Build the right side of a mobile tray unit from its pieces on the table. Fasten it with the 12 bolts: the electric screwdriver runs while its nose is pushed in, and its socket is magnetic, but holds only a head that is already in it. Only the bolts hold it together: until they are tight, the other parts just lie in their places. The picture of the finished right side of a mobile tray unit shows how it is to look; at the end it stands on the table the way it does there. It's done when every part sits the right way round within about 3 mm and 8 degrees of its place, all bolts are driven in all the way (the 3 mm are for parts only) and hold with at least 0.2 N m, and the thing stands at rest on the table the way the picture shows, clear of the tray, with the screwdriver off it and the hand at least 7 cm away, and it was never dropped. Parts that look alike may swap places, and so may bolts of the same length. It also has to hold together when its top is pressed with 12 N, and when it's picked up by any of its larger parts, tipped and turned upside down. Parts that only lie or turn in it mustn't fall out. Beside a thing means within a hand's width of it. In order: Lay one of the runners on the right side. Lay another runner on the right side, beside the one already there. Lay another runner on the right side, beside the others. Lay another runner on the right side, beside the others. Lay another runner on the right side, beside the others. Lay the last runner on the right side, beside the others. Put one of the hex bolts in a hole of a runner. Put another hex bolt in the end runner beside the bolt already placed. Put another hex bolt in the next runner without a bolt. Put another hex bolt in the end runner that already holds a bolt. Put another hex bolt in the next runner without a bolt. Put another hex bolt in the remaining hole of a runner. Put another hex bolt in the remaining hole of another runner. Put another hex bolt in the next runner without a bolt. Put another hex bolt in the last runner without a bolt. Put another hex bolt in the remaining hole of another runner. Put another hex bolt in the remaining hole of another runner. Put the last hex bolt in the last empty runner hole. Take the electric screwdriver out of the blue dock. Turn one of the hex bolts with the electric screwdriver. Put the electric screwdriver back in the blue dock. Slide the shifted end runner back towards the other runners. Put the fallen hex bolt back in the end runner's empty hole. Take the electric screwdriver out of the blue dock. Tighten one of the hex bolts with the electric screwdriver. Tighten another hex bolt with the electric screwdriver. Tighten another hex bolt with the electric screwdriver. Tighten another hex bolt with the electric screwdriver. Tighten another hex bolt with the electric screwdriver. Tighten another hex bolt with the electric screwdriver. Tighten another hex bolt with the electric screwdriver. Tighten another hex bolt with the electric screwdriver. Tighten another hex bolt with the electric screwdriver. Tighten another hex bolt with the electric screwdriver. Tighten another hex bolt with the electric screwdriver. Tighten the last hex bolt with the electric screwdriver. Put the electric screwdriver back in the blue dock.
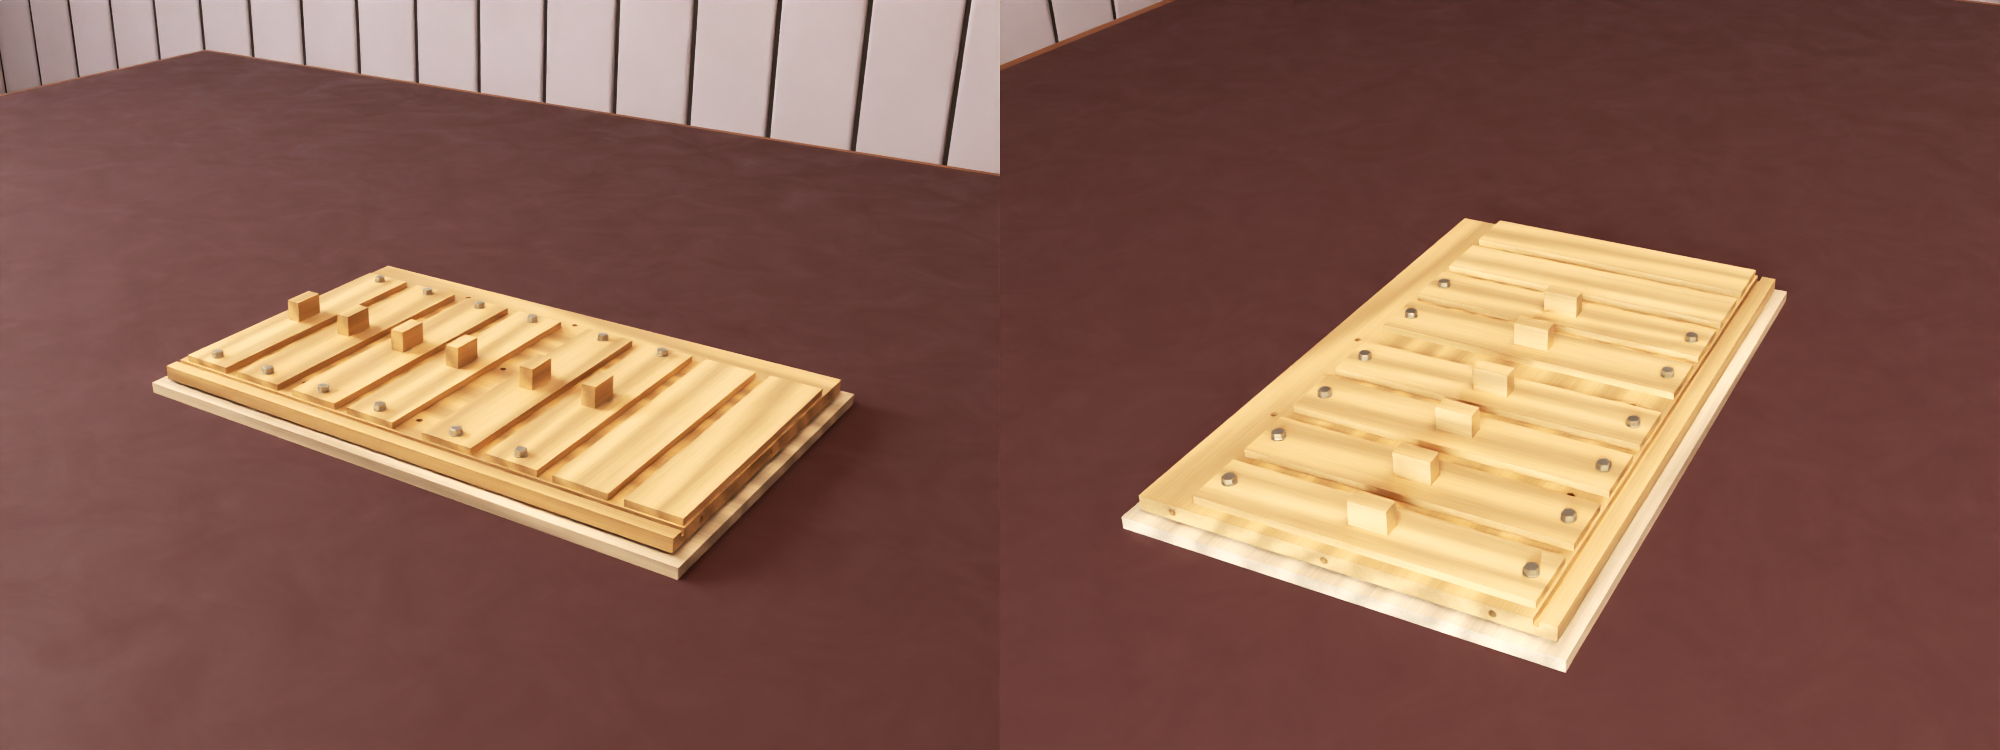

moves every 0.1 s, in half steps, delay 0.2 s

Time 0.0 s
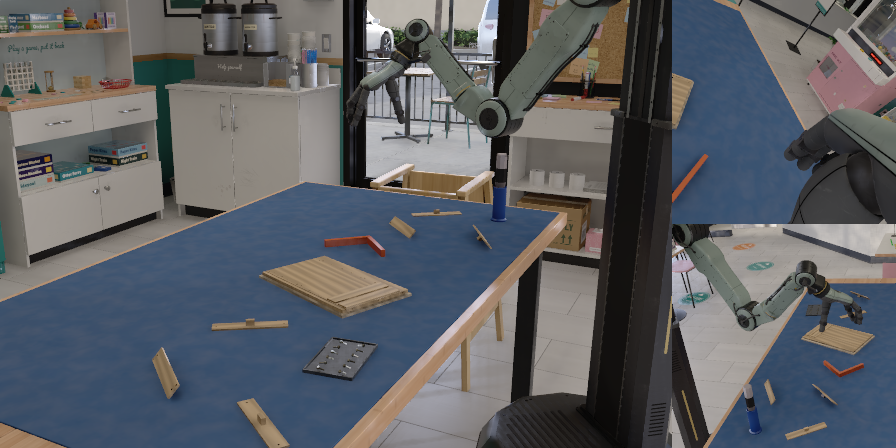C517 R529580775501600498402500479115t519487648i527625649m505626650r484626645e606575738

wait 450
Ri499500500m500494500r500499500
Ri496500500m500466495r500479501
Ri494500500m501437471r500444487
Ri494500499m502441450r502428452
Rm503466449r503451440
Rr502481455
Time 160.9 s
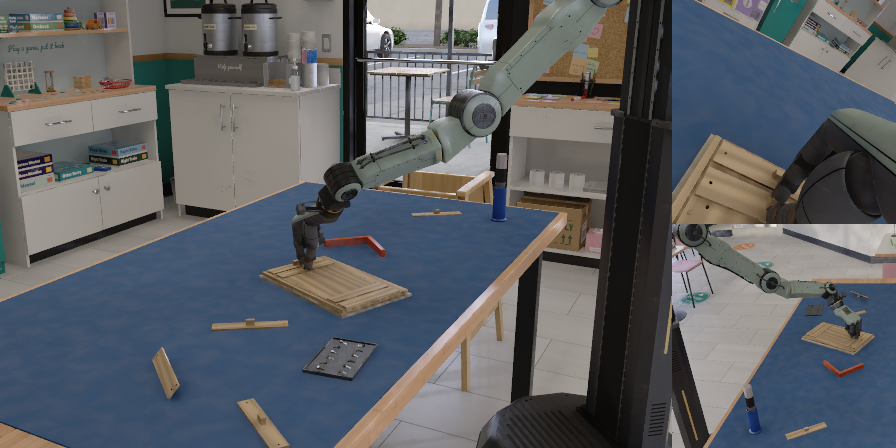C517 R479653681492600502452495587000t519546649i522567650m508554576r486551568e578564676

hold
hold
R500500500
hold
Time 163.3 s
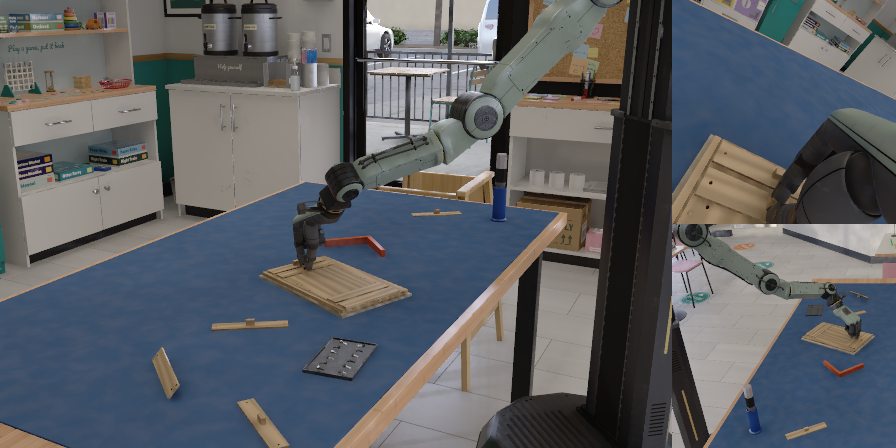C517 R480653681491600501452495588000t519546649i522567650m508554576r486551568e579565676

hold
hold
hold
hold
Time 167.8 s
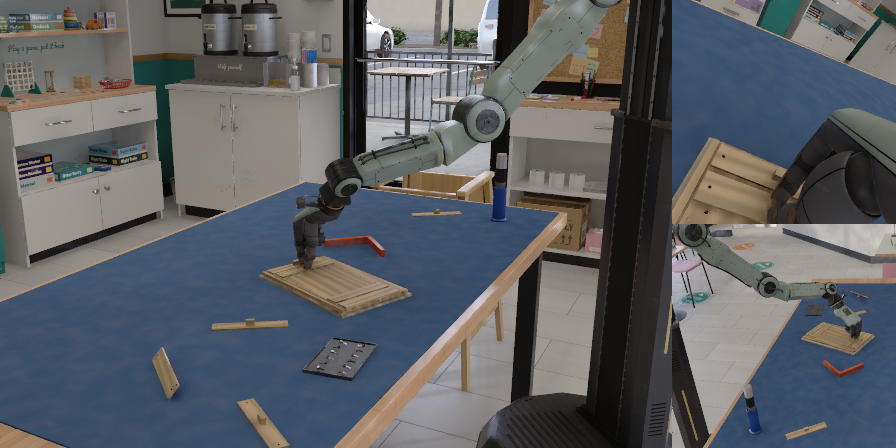C517 R479653681490599494454501589000t518547648i522564649m508554576r486551568e581567679

Rt504517494
R502508499
hold
hold
hold
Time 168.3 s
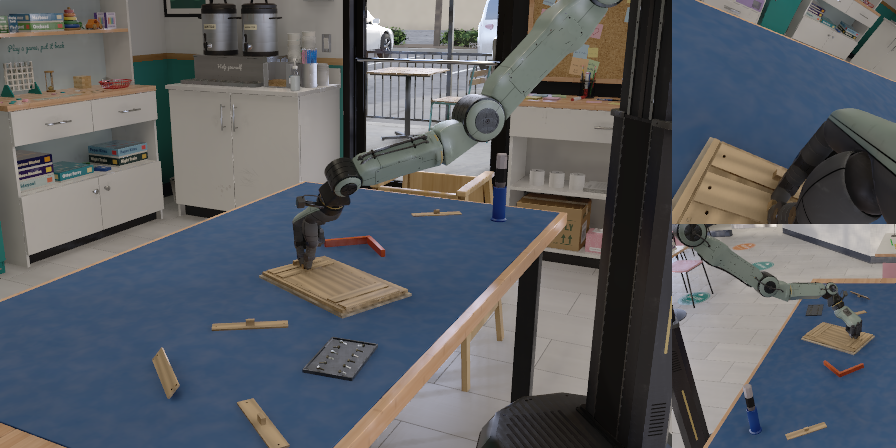C517 R479653681490599493454502589000t518547648i522564649m508554576r486551568e580567679

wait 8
Rt505517494
hold
hold
hold
hold
hold
hold
R502506499
R502504499
R502502499
R502498499
hold
hold
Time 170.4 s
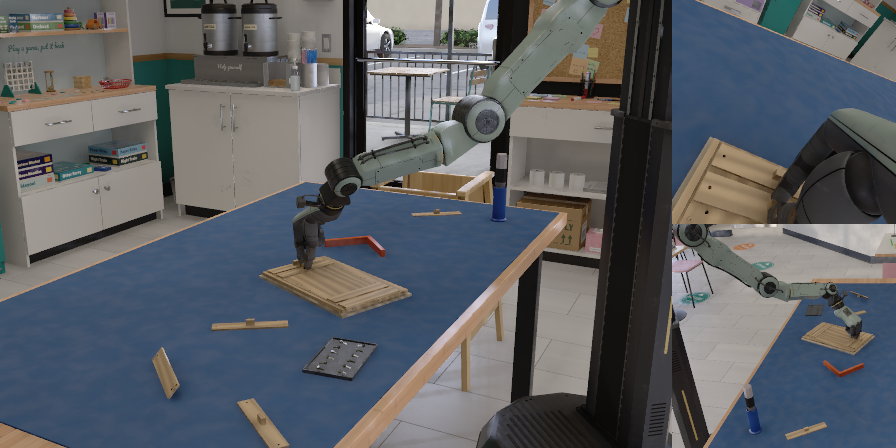C517 R479653681490599493454502589000t518547648i522564649m508554576r486551568e581567679

R500498500
hold
hold
hold
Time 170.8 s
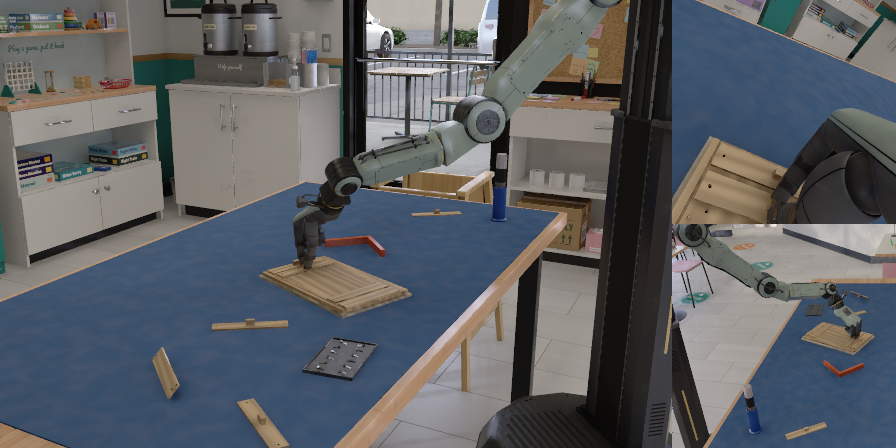C517 R479652681490599493454502589000t519547648i522564649m508554576r486551568e581567679

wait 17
R500498500t503517494
R500498500501500502500
R502498499500500504500
R502502499500500504500
R500506500
R500506500
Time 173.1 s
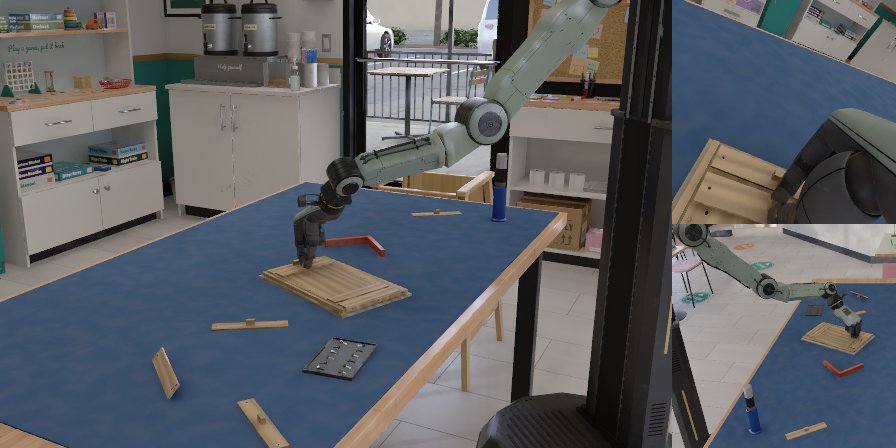C517 R479652681488599493454501589000t518547648i522564649m508554576r486551568e582569679

R500506500
hold
hold
hold
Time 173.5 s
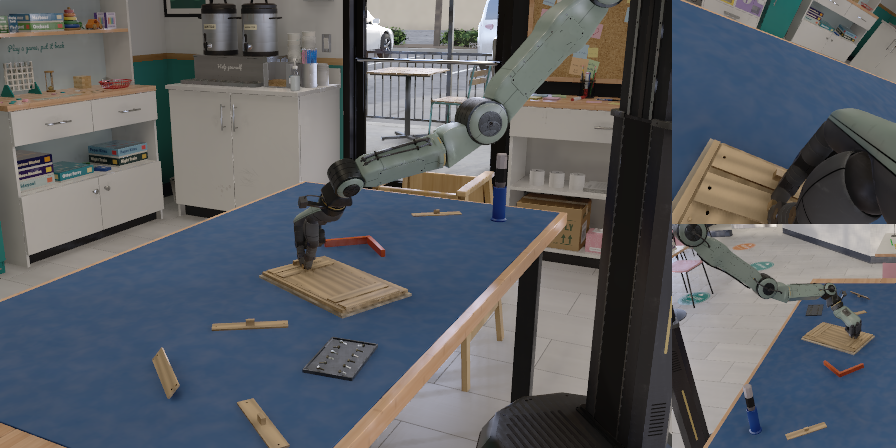C517 R479652681487599493454500589000t518547648i522564649m508554576r486551568e582568679

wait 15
Rt502513496i502489496
Rt501504499i501496499
Rt500499500i500501500
hold
Rt500499500
Ri500501500
Rt500497500i499504500
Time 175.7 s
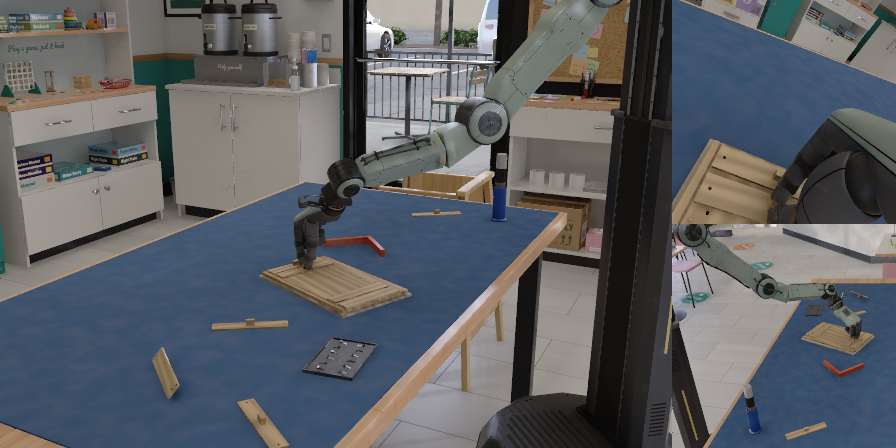C517 R479652681487599493454500589000t517545648i522565649m508554576r486551568e582568679

Rt501496500i499505500
Rm500500501r500499501
Ri499504501
Ri499504501
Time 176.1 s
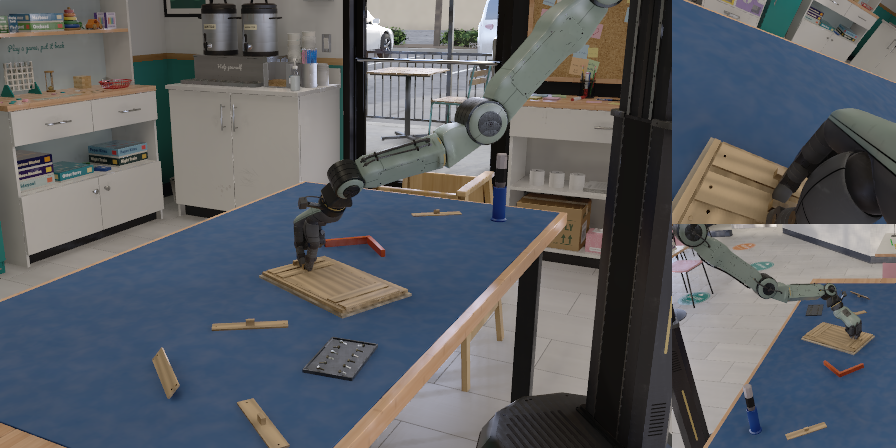C517 R479653681487599493454500589000t518542649i522568649m508554576r486551568e582568679

hold
R503498501
R503492501
R500484500
R497474499i500499500m500501504r500499505
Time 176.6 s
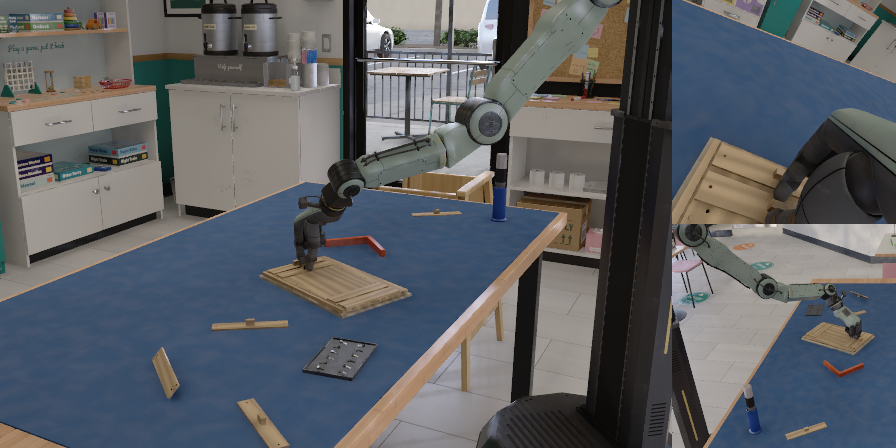C517 R480653681488599493454500589002t518541649i521571650m508554577r486551568e583569679

R497472499t501499500i500500501m500499508r500499506
R500484500i500501500m500499505r500498507
Ri500501500m500500503r500499506
Rm500499505
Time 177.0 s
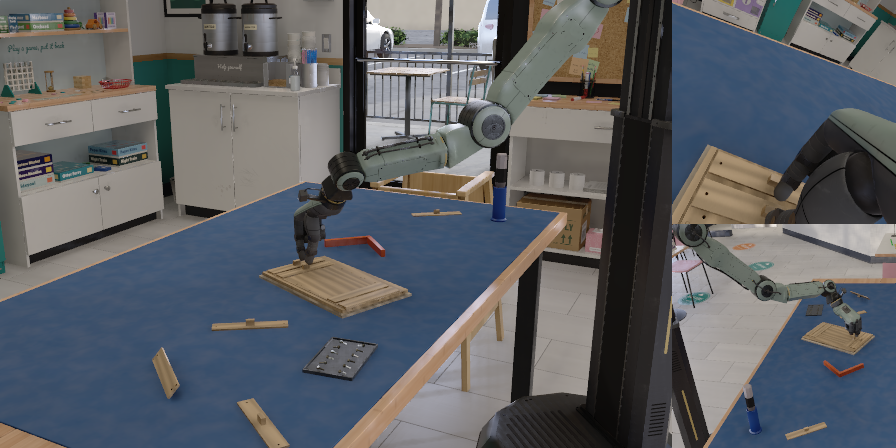C517 R479648681487599493454500589003t518541649i521572650m508554581r486549573e585570680

Rr500500503
Rm499499504
Rm499500502
hold
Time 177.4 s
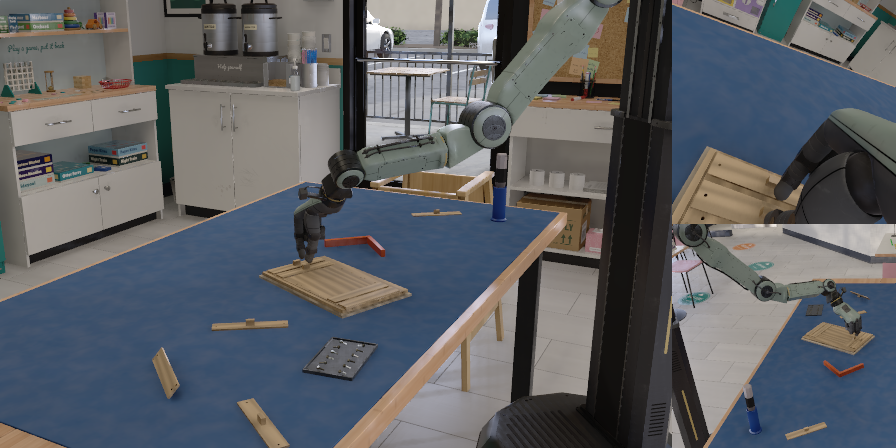C517 R480648681488599493454500589003t519540649i521572650m508552587r486548579e585571680

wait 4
R500502500504498500500
R499504498508498498500
R498508496513498496500
R498512496518498496500
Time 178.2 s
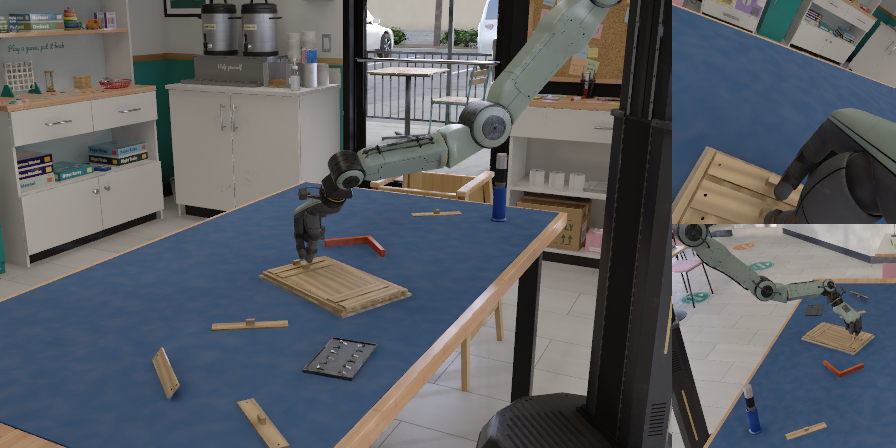C517 R480648681488599494453499589003t519540648i521572650m507552589r486548580e585570679

R498514496514500498500
R500516496510500497500
R502512499
R500508500t500501500i500499500
